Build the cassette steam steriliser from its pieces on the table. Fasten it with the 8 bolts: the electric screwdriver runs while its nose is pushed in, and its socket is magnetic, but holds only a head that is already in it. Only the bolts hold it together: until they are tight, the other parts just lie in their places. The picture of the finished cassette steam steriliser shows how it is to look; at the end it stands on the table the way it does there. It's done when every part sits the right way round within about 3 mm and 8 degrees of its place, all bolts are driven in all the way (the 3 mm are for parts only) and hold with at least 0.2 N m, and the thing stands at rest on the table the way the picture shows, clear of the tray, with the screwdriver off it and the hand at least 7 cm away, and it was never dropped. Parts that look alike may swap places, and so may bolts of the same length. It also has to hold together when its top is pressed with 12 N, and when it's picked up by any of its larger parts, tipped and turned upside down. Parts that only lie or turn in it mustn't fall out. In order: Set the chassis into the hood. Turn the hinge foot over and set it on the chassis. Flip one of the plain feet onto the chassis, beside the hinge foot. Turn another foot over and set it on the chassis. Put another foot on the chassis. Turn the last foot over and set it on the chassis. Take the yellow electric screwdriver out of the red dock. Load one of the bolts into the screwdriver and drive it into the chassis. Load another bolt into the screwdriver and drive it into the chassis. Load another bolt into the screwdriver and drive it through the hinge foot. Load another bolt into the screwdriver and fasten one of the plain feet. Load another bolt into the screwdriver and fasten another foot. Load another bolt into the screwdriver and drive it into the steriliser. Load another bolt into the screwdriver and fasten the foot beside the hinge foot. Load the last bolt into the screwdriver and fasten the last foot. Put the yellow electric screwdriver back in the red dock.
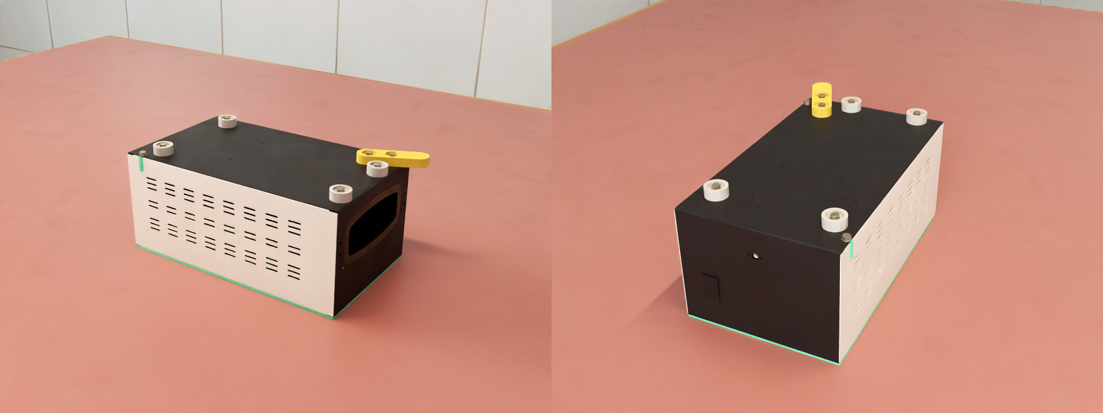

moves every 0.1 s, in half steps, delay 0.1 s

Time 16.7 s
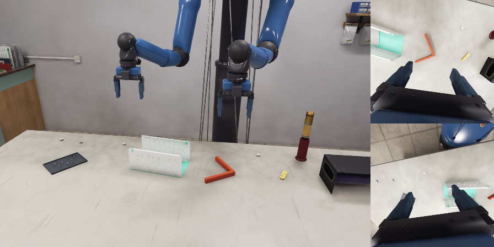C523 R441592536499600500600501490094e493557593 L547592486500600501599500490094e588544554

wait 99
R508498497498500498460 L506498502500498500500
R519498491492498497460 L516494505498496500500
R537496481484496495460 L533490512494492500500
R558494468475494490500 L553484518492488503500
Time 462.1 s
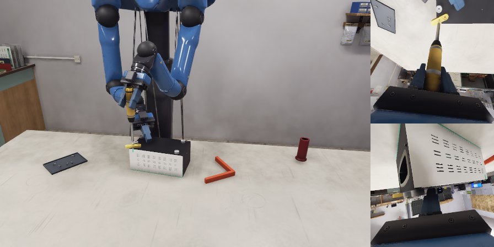C523 R467624497537544418591500542000e405602613 L449584483472577443590500456034e491593571

hold
hold
hold
hold
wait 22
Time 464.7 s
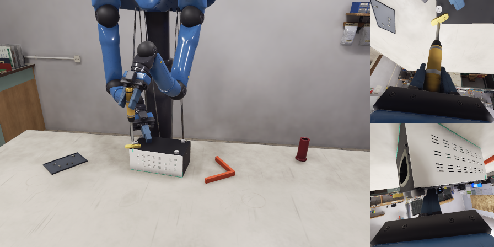C523 R467624497537544418591500542000e405602613 L449584483472577443590500456034e491593571

hold
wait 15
L500500500
L500504502
L500506502
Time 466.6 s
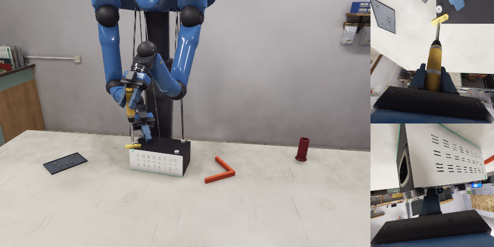C523 R467624497537544418591500542000e405602613 L449584484472577443590500456034e491593571

L500506500
L500506498
L500506498
L500504500
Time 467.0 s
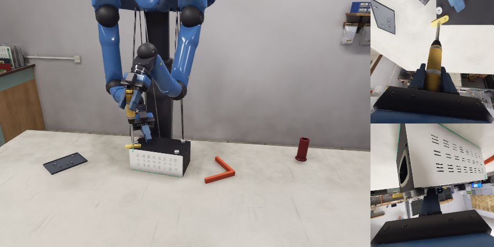C523 R467624497537544418591500542000e405602613 L449586484472577443590500456034e491593572

L500504500
L500504500
hold
hold
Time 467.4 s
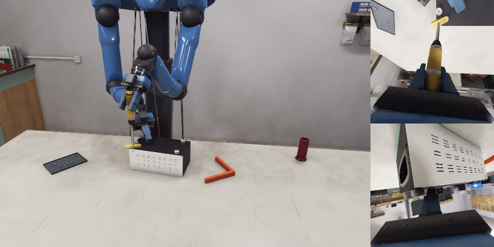C523 R467624497537544418591500542000e405602613 L449587484472577442590500456034e491594573

L500500498
hold
hold
hold
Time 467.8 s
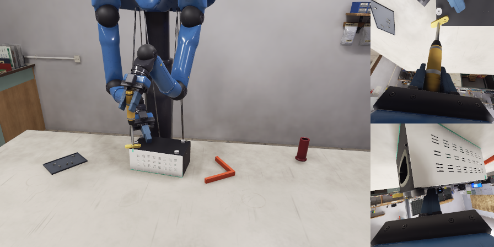C523 R467624497537544418591500542000e405602613 L449587484472577443590500456034e491594573

hold
L500500500
L500502498
L498502498
L498502498
L498502496
L500502494
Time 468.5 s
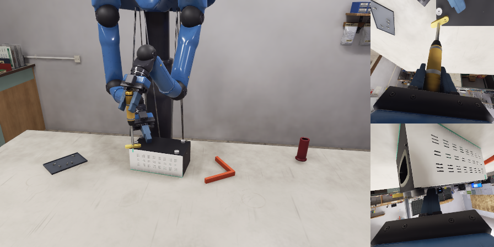C523 R467624497537544418591500541000e405602613 L448587484472577443590500456034e491594573

L502500496
L504498498
L502498502
L500500504
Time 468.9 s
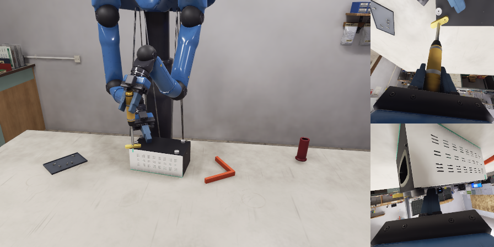C523 R467624497537544418591500542000e405602613 L449588483472577443590500456034e491593573

L498500502
L496500500
L496500498
L498500496
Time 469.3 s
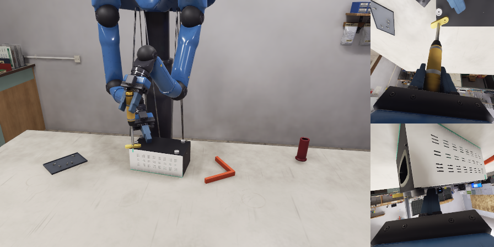C523 R467624497537544418591500542000e405602613 L449588484473577442590499456034e491594573

L502498494
L504498496
L504500498
L502500502
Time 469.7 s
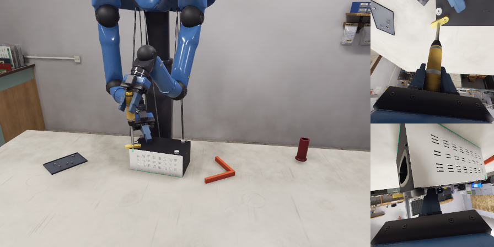C523 R467624497537544418591500542000e405602613 L449588483472577443590500456034e491593573

L502500502
L500502500
L498502498
L496502500
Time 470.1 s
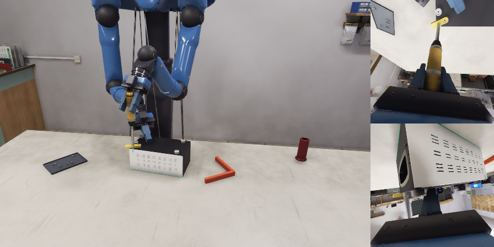C523 R467624497537544418591500542000e405602613 L449588484472577443590500456034e492594573

hold
L498500496
hold
hold
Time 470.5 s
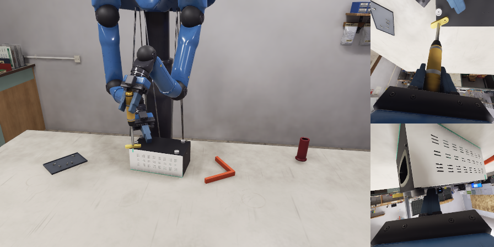C523 R467624497537544418591500541000e405602613 L448588484473577443590499456034e491594573

hold
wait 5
L502502498
L504502496
R498516500 L504502498
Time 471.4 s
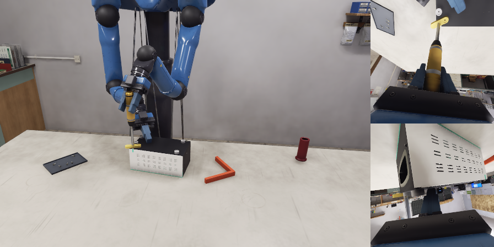C523 R467624497537544418591500542000e405602613 L449588483472577443590500456034e491594573

L500502502
L498504502
L496504502
L494504498
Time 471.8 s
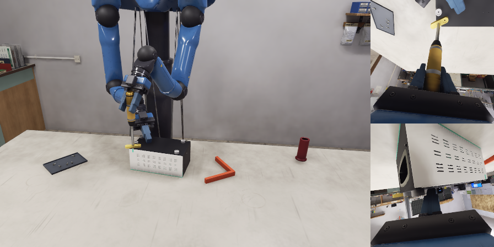C523 R467624497537544418591500542000e405602613 L449588484472577442590499456034e492594574

L496504494
L499504492
L501504492
L504504496
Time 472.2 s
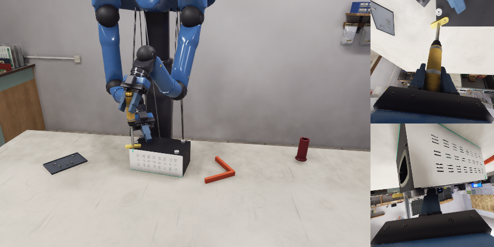C523 R467624497537544418591500542000e405602613 L449588483473577443590500456034e491594573

L504504498
L502504500
L500504502
L498506500
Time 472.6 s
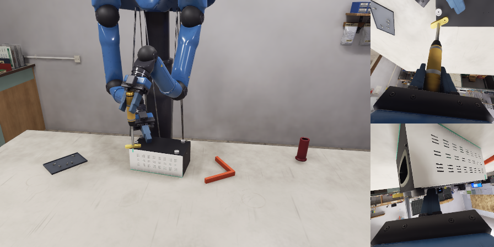C523 R467624497537544418591500542000e405602613 L449588484472577442590500456034e492594573

L496506498
hold
L500504496
hold
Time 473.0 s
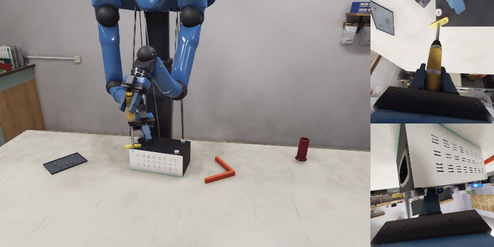C523 R467624497537544418591500542000e405602613 L449588484473577442590499456034e492594574

L500504496
hold
hold
L500504498500500500500
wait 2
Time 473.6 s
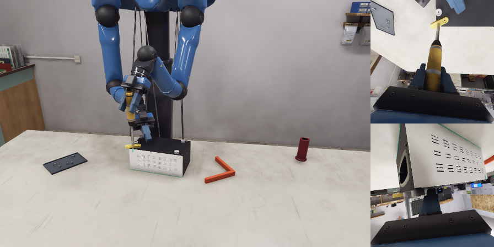C523 R467624497537544418591500542000e405602613 L449588484472577442590499456034e492594574

L500506496
L500508496
L500508496
L500510496
hold
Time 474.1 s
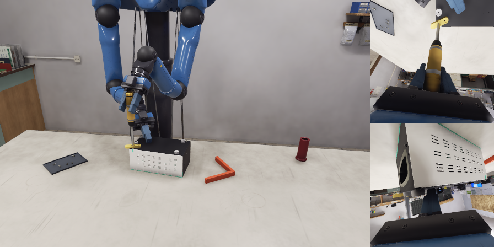C523 R467624497537544418591500541000e405602613 L449588484472577442590499456034e492594574

hold
hold
hold
hold
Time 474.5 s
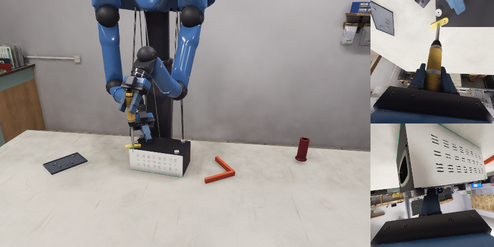C523 R467624497537544418591500541000e405602613 L449589484472577442590499456034e492594574

hold
L500508496
hold
L500508498
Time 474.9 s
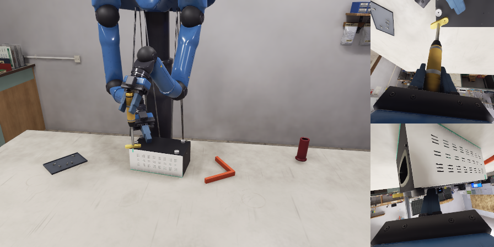C523 R467624497537544418591500541000e405602613 L449589484473577442590499456034e492594574

hold
hold
L500508496
hold
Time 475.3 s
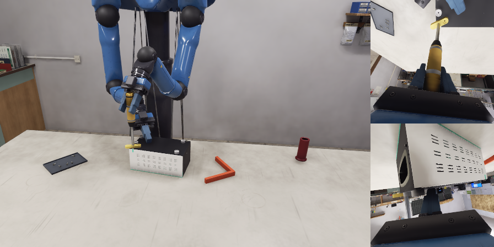C523 R467624497537544418591500542000e405602613 L449589484472577442590499456034e492594574

hold
L500504496
L500502496
L500500498
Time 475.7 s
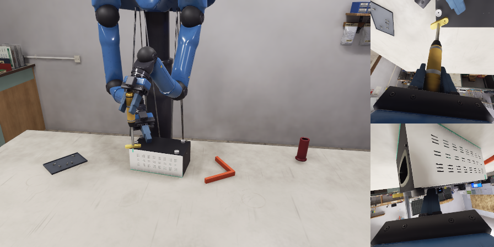C523 R467624497537544418591500542000e405602613 L449589484472577442590499456034e492594574

L500498498
hold
R500516502
hold
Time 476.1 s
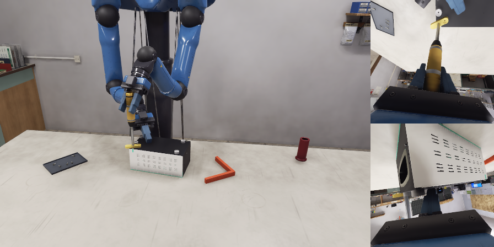C523 R467624497537544418591500542000e405602613 L449589484473577442590499456034e492594574

hold
hold
hold
hold
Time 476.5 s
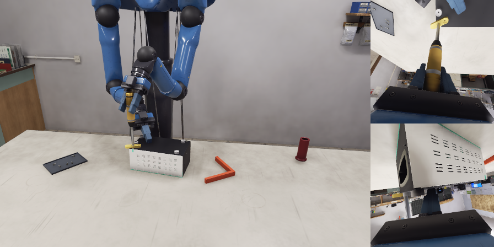C523 R467624497537544418591500541000e405602613 L449589484473577442590499456034e492594574

hold
L500502498
L500506498
L500510498
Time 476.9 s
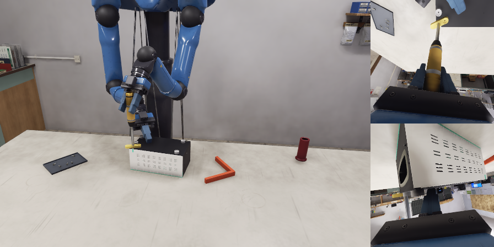C523 R467624497537544418591501542000e405602613 L449589484473577442590499456034e492594574

hold
R498516500 L500510498
hold
hold
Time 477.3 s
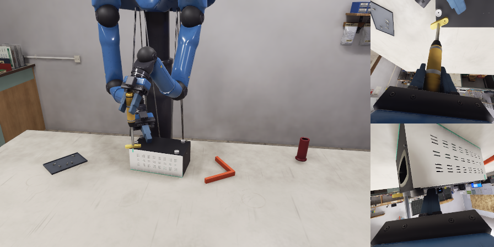C523 R467624497537544418591501542000e405602613 L449589484473577442590499456034e492594574

hold
hold
hold
L500508496
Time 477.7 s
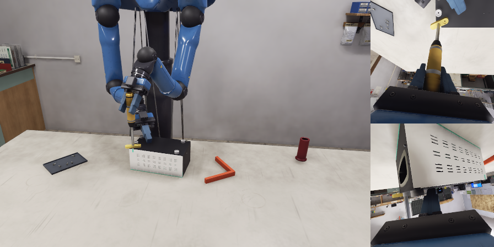C523 R467624497537544418591500542000e405602613 L449589484473577442590499456034e492594574

hold
hold
L500508498
hold
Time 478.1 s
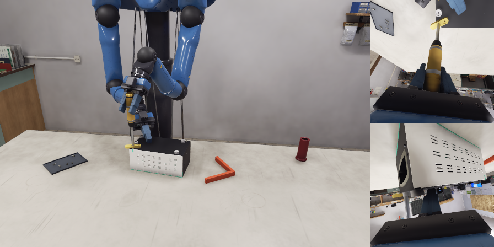C523 R467624497537544418591500542000e405602613 L449589484473577442590499456034e492594574

hold
hold
hold
L500510498
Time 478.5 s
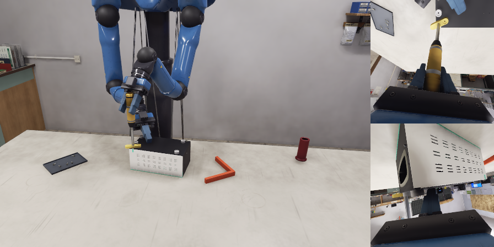C523 R467624497537544418591500542000e405602613 L449589484473577442590499456034e492594574

hold
hold
hold
hold
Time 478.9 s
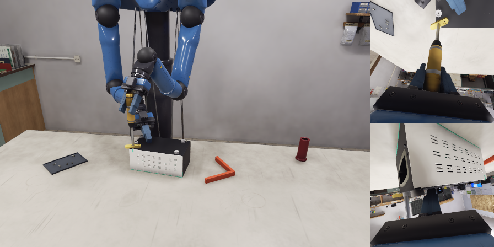C523 R467624497537544418591500542000e405602613 L449590484473577442590499456034e492594574

hold
hold
L500510496
hold
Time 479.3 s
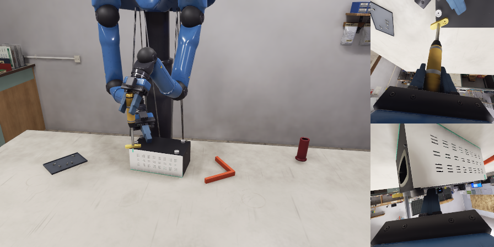C523 R467624497537544418591500542000e405602613 L449590484473577442590499456034e492594574

hold
hold
hold
hold
